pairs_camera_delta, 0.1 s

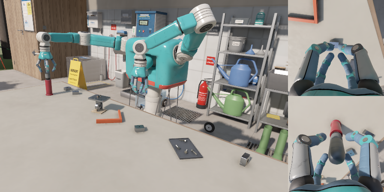R -653 -173 1366, -5 95 32, 86 -12 50, 56, tips 0 -35 123, 35 0 123, 0 35 123, -35 0 123. L -25 -24 1008, -6 95 32, 46 -25 85, 16, tips 0 15 123, 15 0 123, 0 -15 123, -15 0 123. Base. Camera 470, 6 -95 -31

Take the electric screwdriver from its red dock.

R: position x=-2 y=+28 z=+12 rotation rx=-0.5 ry=+0.0 rz=-0.2 grip=-1 thumb thumb_x=+0 thumb_y=+0 thumb_z=+0 index index_x=+1 index_y=+0 index_z=+0 middle middle_x=+0 middle_y=+0 middle_z=+0 ring ring_x=-1 ring_y=+0 ring_z=+0 | L: position x=+0 y=+0 z=+0 grip=+1 thumb thumb_x=+0 thumb_y=-1 thumb_z=-1 index index_x=+0 index_y=+0 index_z=+0 middle middle_x=+0 middle_y=+0 middle_z=+0 ring ring_x=+0 ring_y=+0 ring_z=+0 | base forward=+0 left=+0 turn_left=+0.0
